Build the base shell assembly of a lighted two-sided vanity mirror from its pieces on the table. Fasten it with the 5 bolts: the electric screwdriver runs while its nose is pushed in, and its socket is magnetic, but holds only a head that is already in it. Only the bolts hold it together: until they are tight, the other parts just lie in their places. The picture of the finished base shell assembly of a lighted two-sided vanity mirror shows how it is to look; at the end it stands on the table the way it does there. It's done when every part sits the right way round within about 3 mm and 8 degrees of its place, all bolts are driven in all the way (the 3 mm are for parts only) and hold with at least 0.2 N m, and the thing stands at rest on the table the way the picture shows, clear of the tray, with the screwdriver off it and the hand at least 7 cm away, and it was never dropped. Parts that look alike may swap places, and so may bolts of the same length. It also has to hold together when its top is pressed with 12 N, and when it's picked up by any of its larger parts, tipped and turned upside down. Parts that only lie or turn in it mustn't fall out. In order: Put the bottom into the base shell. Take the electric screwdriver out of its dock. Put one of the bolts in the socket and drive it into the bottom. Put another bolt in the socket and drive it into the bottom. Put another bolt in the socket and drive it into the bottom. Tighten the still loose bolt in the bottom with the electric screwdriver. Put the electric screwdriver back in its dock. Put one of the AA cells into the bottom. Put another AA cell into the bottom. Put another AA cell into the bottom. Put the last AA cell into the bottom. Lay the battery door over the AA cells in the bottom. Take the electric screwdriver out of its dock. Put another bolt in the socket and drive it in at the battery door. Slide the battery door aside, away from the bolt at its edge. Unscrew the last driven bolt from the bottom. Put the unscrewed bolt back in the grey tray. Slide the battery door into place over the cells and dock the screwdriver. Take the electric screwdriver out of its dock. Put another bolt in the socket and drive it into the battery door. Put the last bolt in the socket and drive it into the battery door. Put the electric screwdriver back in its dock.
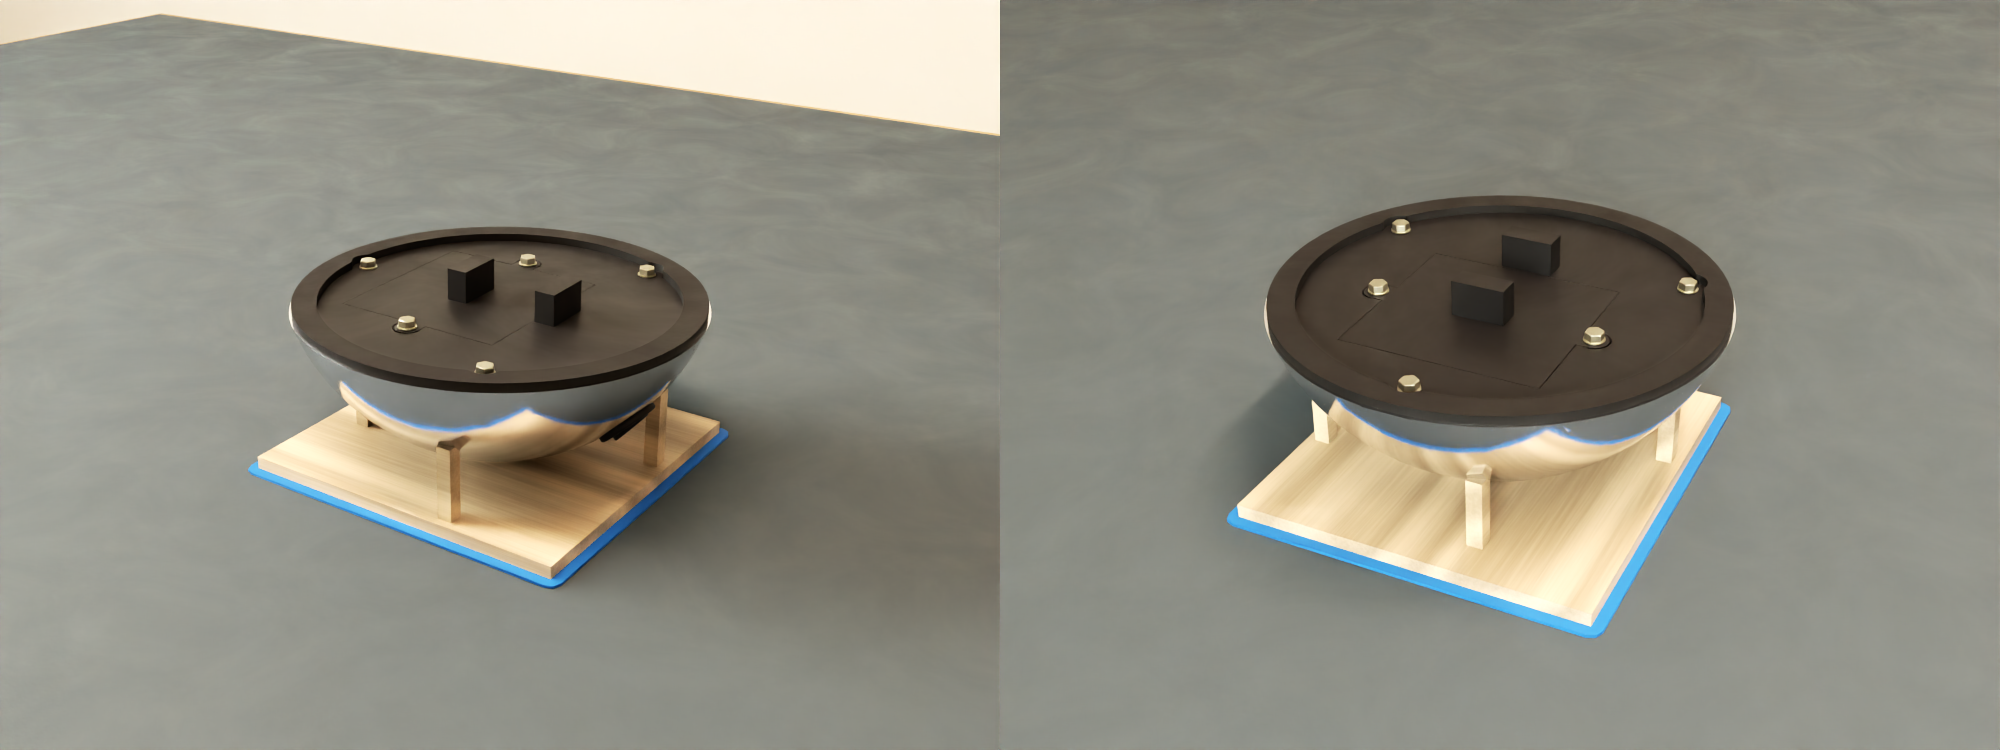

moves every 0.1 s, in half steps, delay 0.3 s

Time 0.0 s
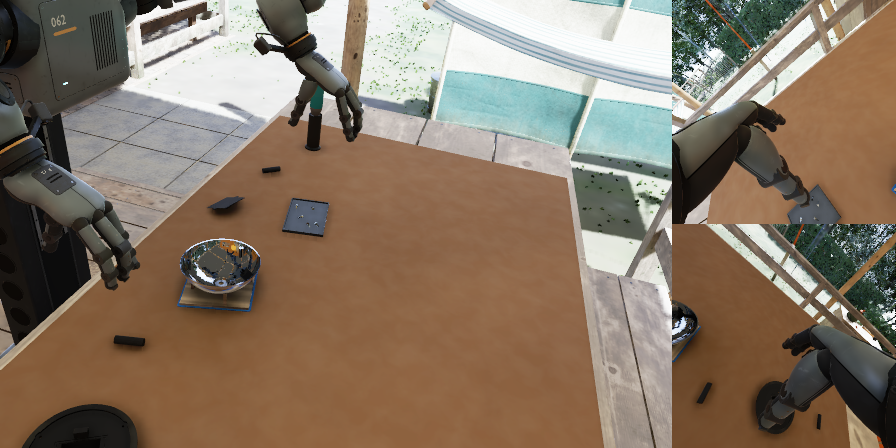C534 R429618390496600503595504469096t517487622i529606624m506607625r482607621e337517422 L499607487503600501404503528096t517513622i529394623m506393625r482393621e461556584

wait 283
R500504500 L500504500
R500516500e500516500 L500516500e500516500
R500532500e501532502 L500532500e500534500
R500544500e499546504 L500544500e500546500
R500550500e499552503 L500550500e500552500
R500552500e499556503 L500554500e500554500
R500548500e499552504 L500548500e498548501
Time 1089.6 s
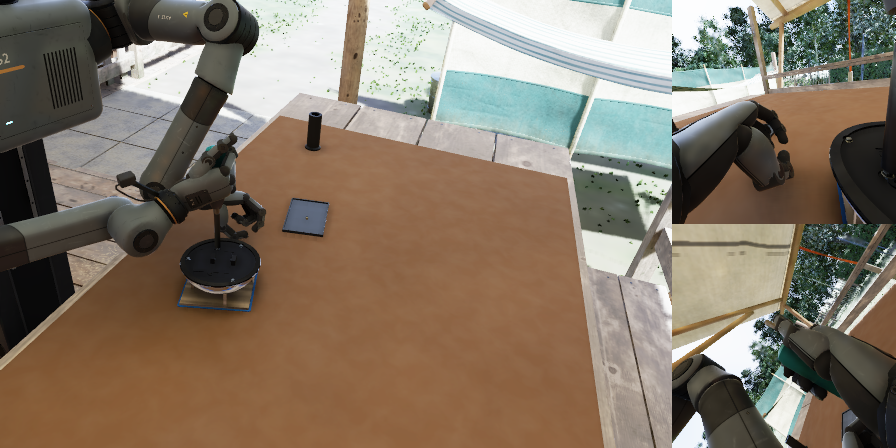C534 R459614474507464593598483486000t571593578i524539590m506527575r488525569e350633394 L469673485559576474425541449001t517467608i525441609m506456575r487460567e454571513

hold
hold
hold
hold
hold
hold
hold
hold
hold
hold
hold
hold
hold
hold
hold
hold
hold
hold
R501498502
R501500502
R501500502
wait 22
R499500503
R499502503
R498504501
R500504500
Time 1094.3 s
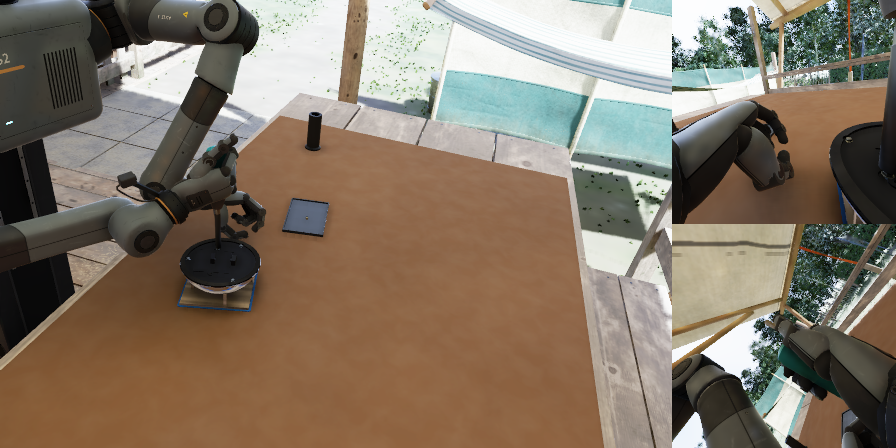C534 R459614474507464593598483486000t571593578i524539590m506527575r488525569e350633395 L469673485559576474425541449001t517467608i525441609m506456575r487460567e454571513

R500506500
R500498500
R500498500500500500500
R499498498
hold
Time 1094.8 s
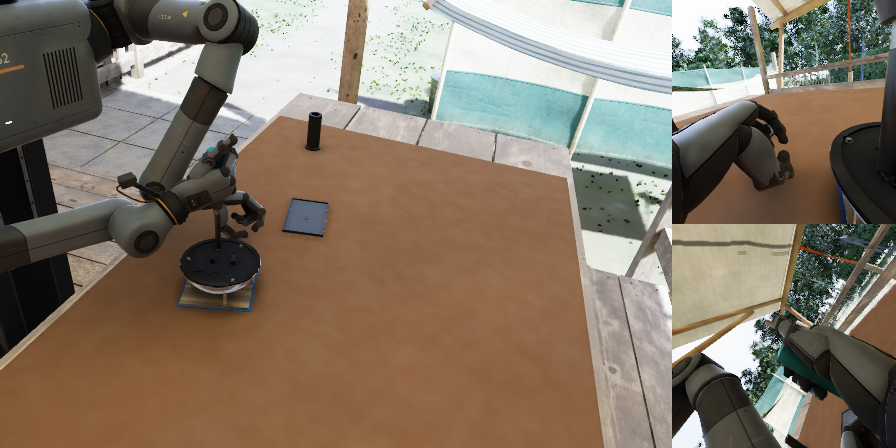C534 R459614474507464593598483486000t571593578i524539590m506527575r488526569e350633395 L468673485559576474425541449001t517467608i525441609m506456575r487460567e454571513

hold
hold
hold
hold
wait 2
R501502502
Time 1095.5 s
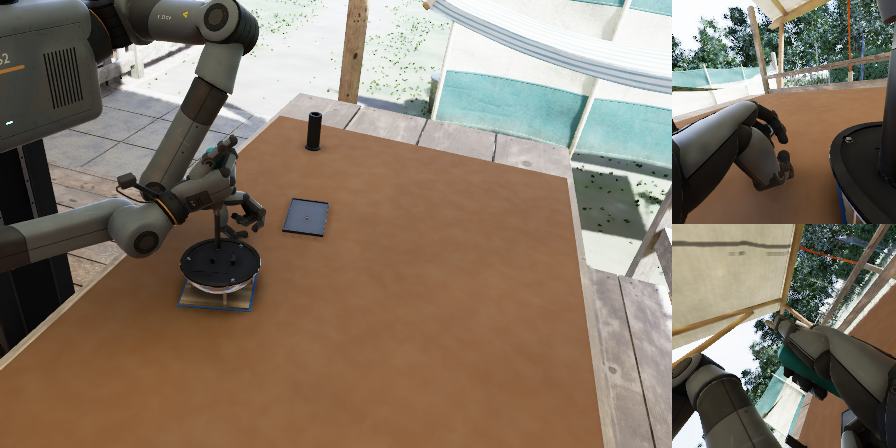C534 R459614474507463593598483486000t571593578i524539590m506527575r488525569e350633395 L469673485559576474425541449001t517467608i525441609m506456575r487460567e454571513

R501508502
R500512500
R502512499
R502510499
R502510499
hold
R501508497
R501510497
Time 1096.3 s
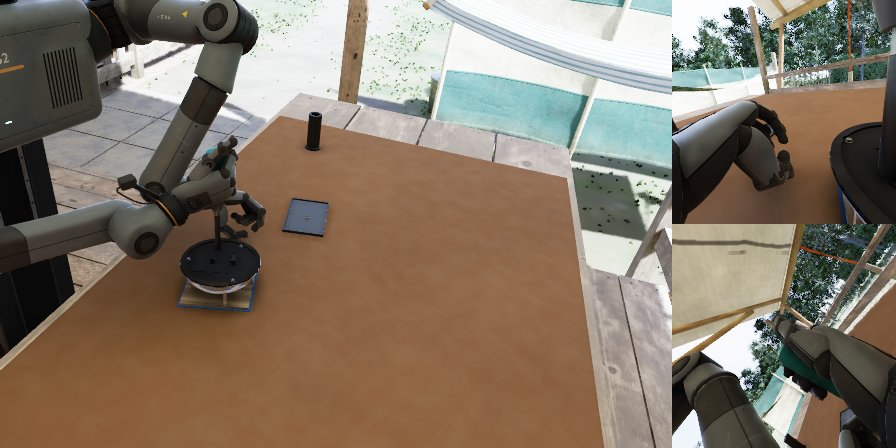C534 R459615474507464593598483486000t571593578i524539590m506527575r488525569e350633395 L468673485559576474425541449001t517467608i525441609m506456575r487460567e454571513

Rr500502493
R501510497
hold
R502510499
R502510499
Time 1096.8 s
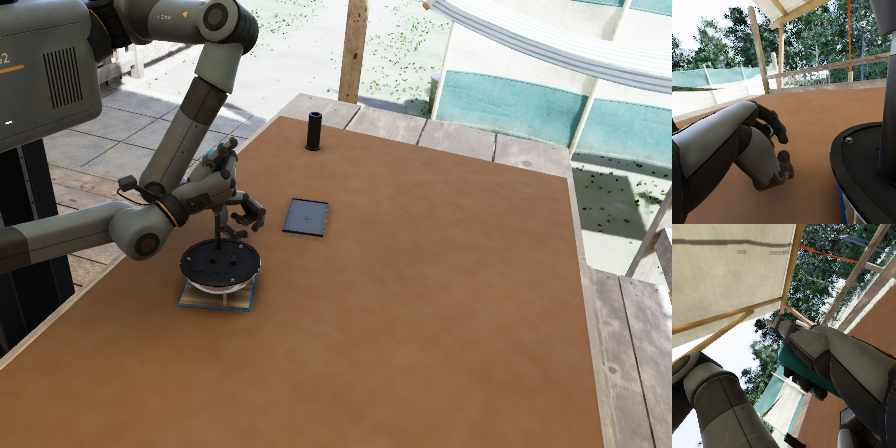C534 R459616474507464593598483486000t571593578i524539590m506527575r488525569e350633395 L468673485559576474425541449001t517467608i525441609m506456575r487460567e454571513

R501512497
hold
R501510497
hold
hold
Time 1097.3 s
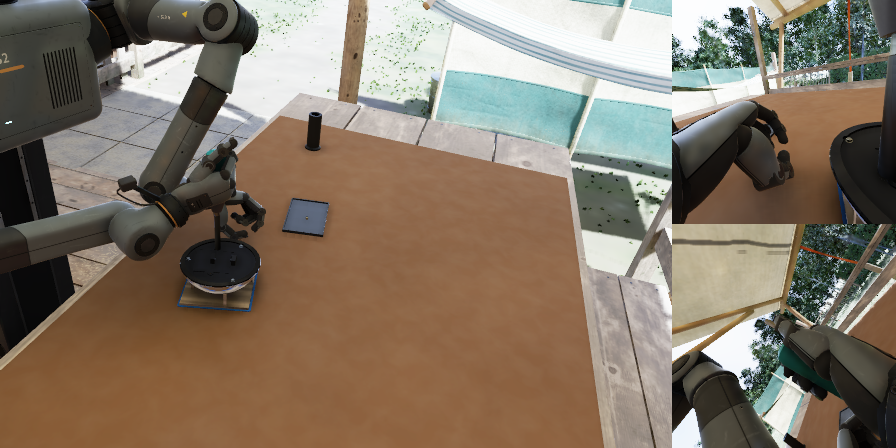C534 R459616474507464593598483486000t571593578i524539590m506527575r488525569e350633395 L468673485559576474425541449001t517467608i525441609m506456575r487460567e454571513

R501512497
hold
hold
hold
hold
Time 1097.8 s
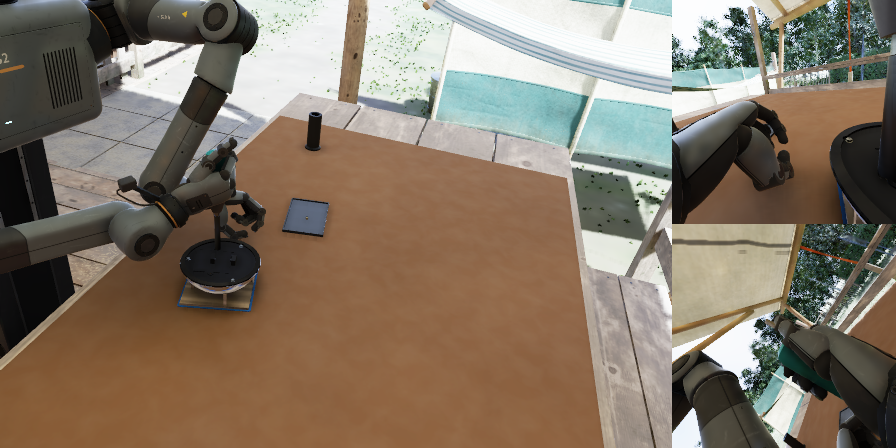C534 R459616474507464593597483486000t571593578i524539590m506527575r488525569e350633395 L468673485559576474425541449001t517467608i525441609m506456575r487460567e454571513

hold
hold
hold
hold
Re497512510
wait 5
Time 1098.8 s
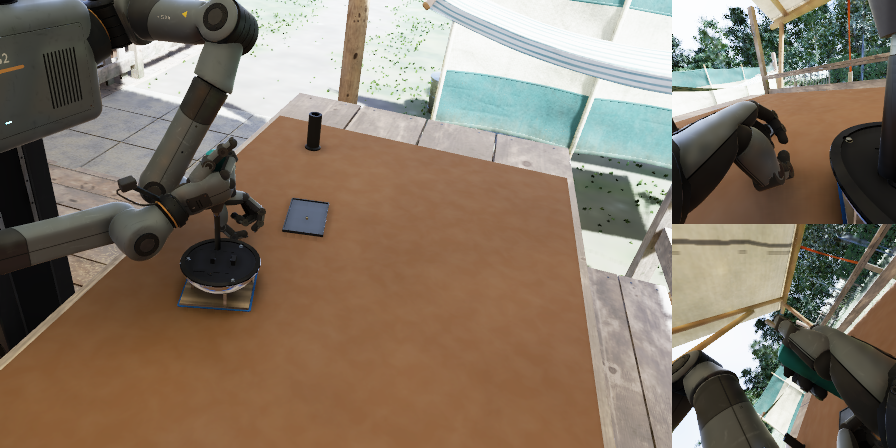C534 R458616474507464593598483486000t571593578i524539590m506527575r488525569e350634396 L468673485559576474425541449001t517467608i525441609m506456575r487460567e454571513

hold
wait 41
R497510499502486499500
R493510498502472499500
R492512494503464501500
R492512494501462502500
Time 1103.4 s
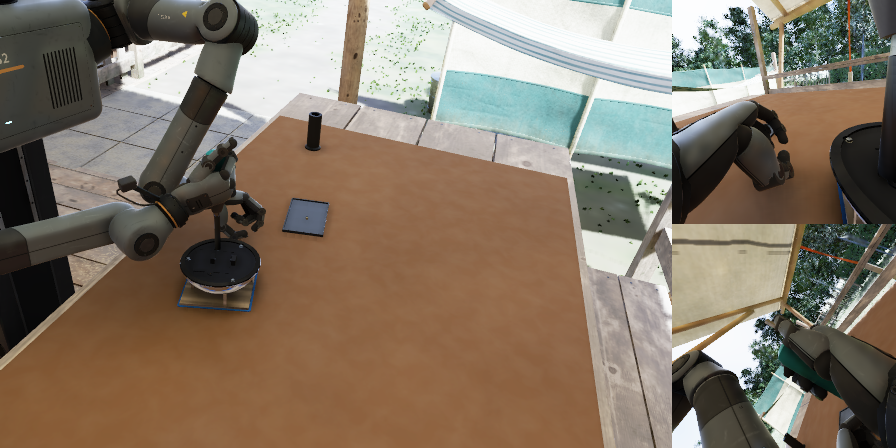C534 R458616475506464593598482487000t571593578i524539590m506527575r488525569e350634396 L468672485559576474425541449001t517467608i525441609m506456575r487460567e454571513

R491510493501462502500
R491510493503462501500
R491510493503462501500
R492510490501460502500
R492510490501460502500
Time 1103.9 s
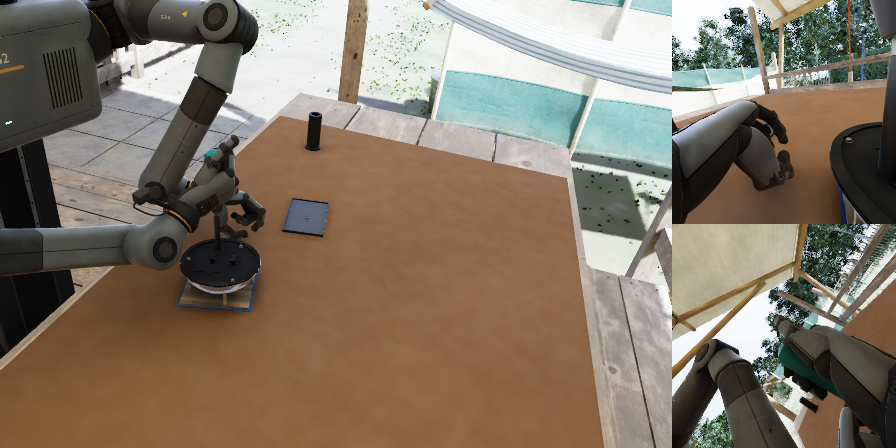C534 R454616475472464589596483523000t571593578i524539590m506527575r488525569e364616389 L468673485559576474425541449001t517467608i525441609m506456575r487460567e454571513

R492510490501464502500
R495510493500476500500
hold
hold
hold
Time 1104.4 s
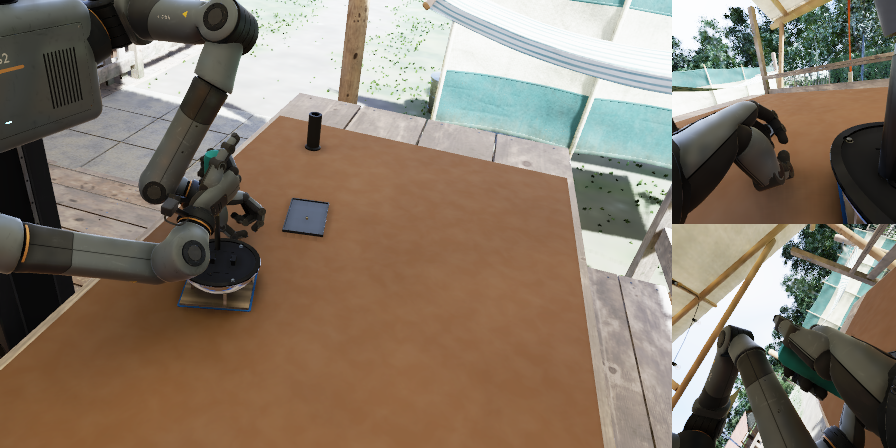C534 R451616473446464576584483551000t571593578i524539590m506527575r488525569e375609392 L468673485559576474425541449001t517467608i525441609m506456575r487460567e454571513

hold
hold
hold
R503508497501500502500
R503504497
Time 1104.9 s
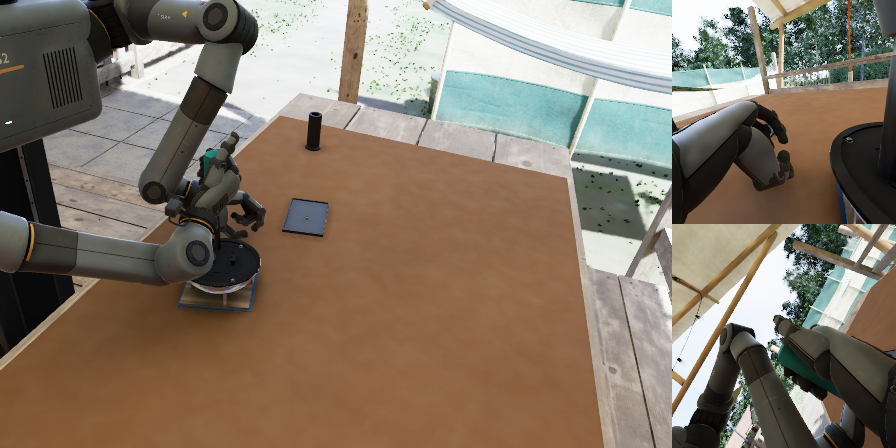C534 R450616473446464576584483552000t571593578i524539590m506527575r488525569e376609393 L468673485559576474425541449001t517467608i525441609m506456575r487460567e454571513

R503498497
R503496497
R501494497
R501490497
R501484497
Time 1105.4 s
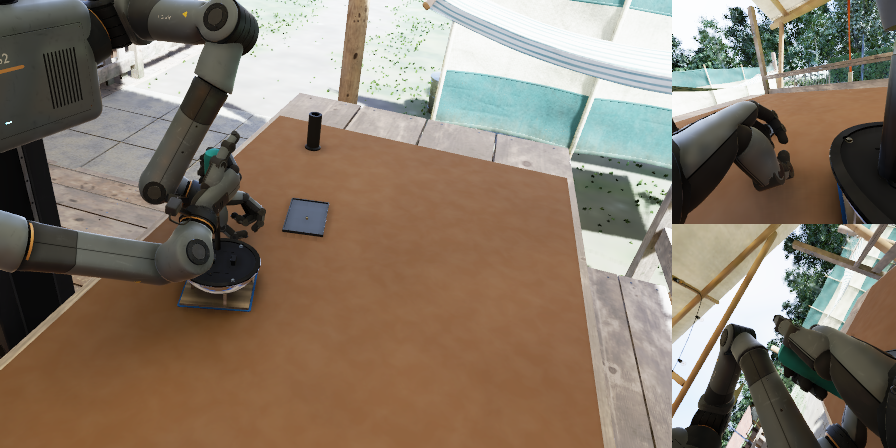C534 R451615473446464576584483552000t571593578i524539590m506527575r488525569e375609392 L468673485559576474425541449001t517467608i525441609m506456575r487460567e454571513

R499480498
R498486501
hold
hold
hold
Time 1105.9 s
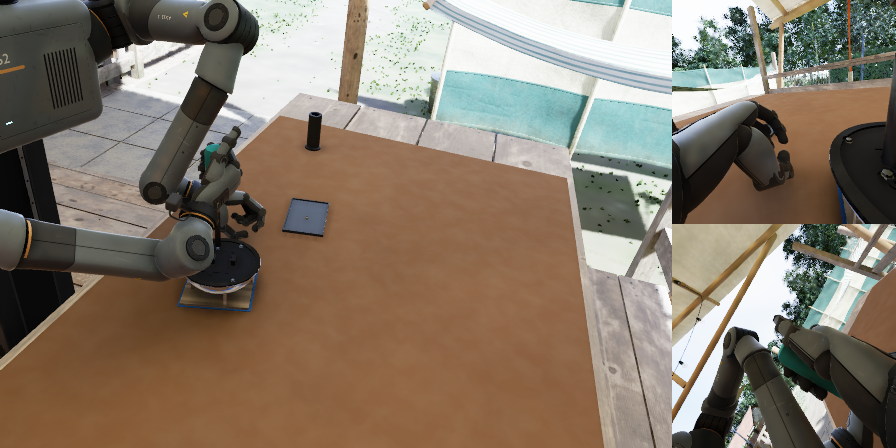C534 R451612473446463576584483552000t571593578i524539590m506527575r488525569e375608392 L469673485559576474425541449001t517467608i525441609m506456575r487460567e454571513

R498498501
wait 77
R498500501
R499502503
R501504502
R501506502
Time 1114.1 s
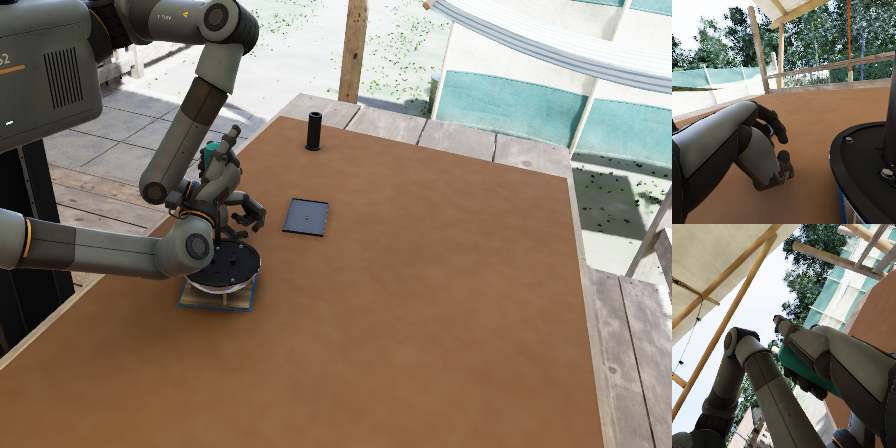C534 R451612473446463576584483552000t571593578i524539590m506527575r488525569e375607391 L469673485559576474425541449001t517467608i525441609m506456575r487460567e454571513

R499504503
R497502503
hold
R498500501
hold
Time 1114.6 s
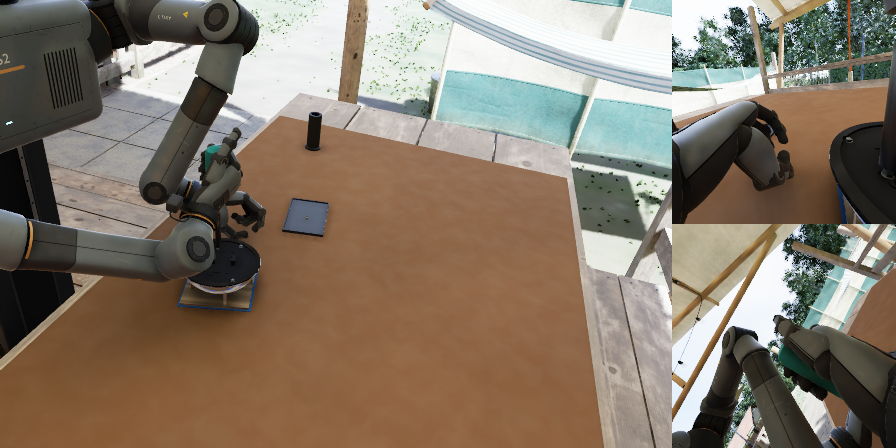C534 R451613473446463576584483552000t571593578i524539590m506527575r488525569e375608392 L469673485559576474425541449001t517467608i525441609m506456575r487460567e454571513

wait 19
R500500500
hold
R500502500
hold
R499502503
hold
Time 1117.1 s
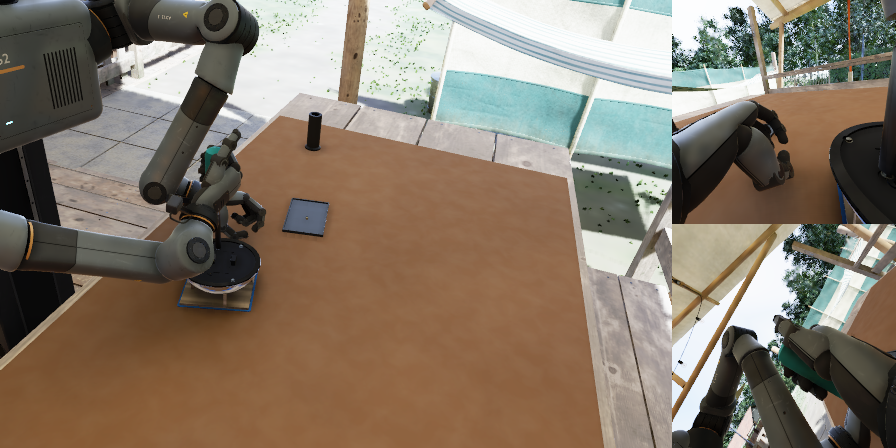C534 R451614473446463576584483552000t571593578i524539590m506527575r488525569e375609392 L469673485559576474425541449001t517467608i525441609m506456575r487460567e454571513

R500498500
hold
hold
hold
hold
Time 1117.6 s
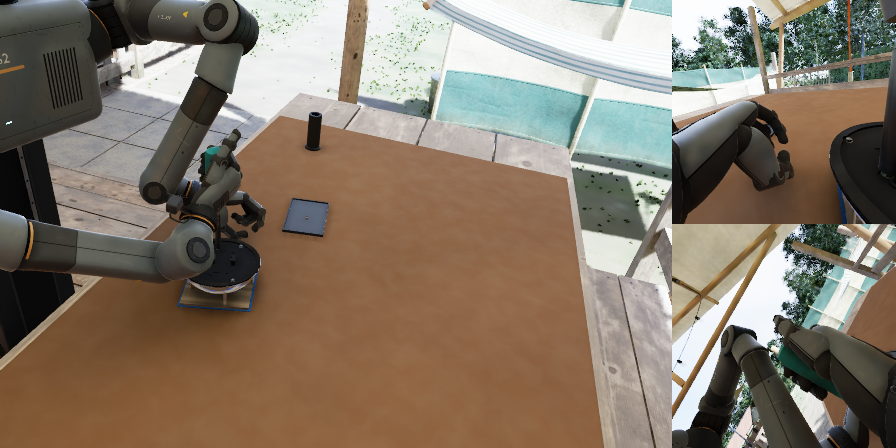C534 R451614473446464576584483552000t571593578i524539590m506527575r488525569e375609392 L468673485559576474425541449001t517467608i525441609m506456575r487460567e454571513

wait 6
R500500500
hold
R501502502
hold
R501500502
R498500501
hold
hold
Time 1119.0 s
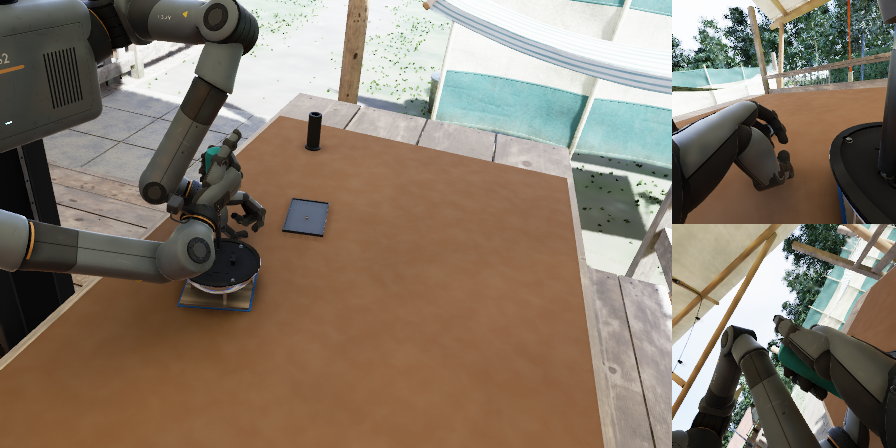C534 R451614473446464576584483552000t571593578i524539590m506527575r488525569e376609392 L468673485559576474425541449001t517467608i525441609m506456575r487460567e454571513

R497498499
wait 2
R500500500
hold
R500500500
R502500499
hold
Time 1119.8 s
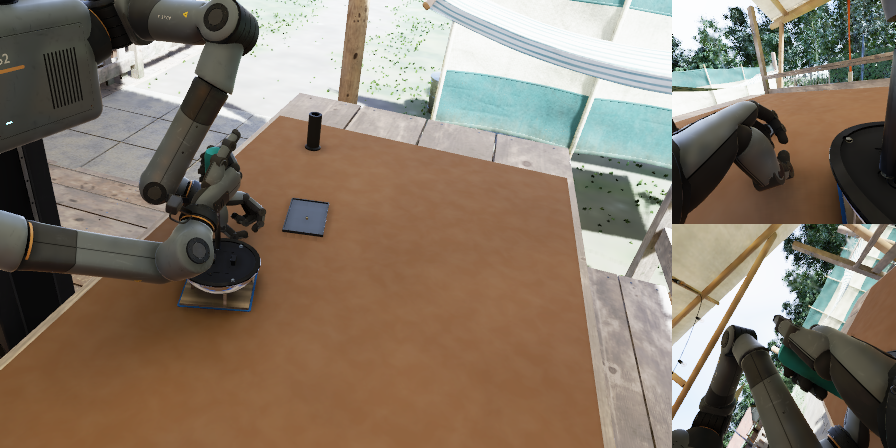C534 R451614473446463576584483552000t571593578i524539590m506527575r488525569e375609392 L468673485559576474425541449001t517467608i525441609m506456575r487460567e454571513

R502498499
hold
R500500500
R499500503
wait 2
R498498501
hold
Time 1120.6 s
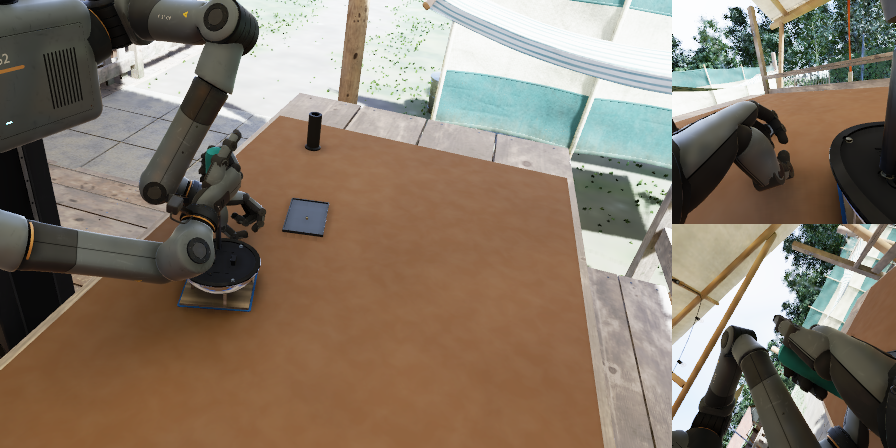C534 R451614473446464576584483552000t571593578i524539590m506527575r488525569e375609392 L468673485559576474425541449001t517467608i525441609m506456575r487460567e454571513

hold
hold
Re484542508
hold
R499500498
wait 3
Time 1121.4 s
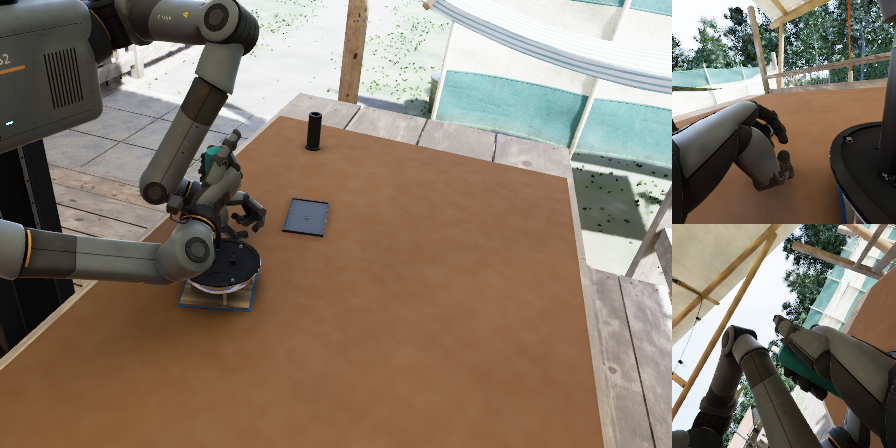C534 R451614473446463576584483552000t571593578i524539590m506527575r488525569e373614393 L468673485559576474425541449001t517467608i525441609m506456575r487460567e454571513

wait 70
R500502500
R500504500
R500506500
R500508500
hold
hold
